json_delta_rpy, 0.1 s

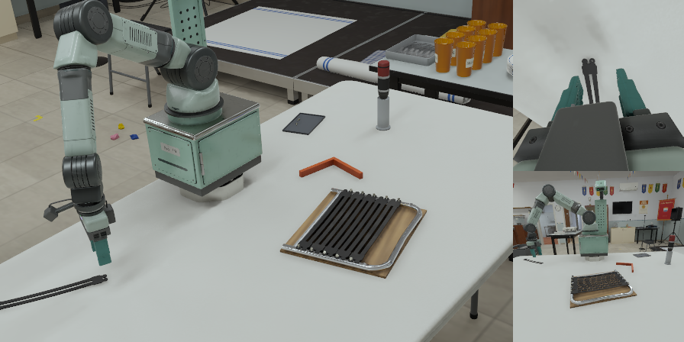R 135 -483 95, -5 3 -100, 92 -38 -6, 50. Camera 1361 -1194 1006, -62 63 -47, 74 67 -8

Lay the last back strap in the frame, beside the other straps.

{"arm": {"position": {"x": -12.9, "y": -12.8, "z": 0.3}, "rotation": {"roll": -0.6, "pitch": -0.5, "yaw": -1.1}}}
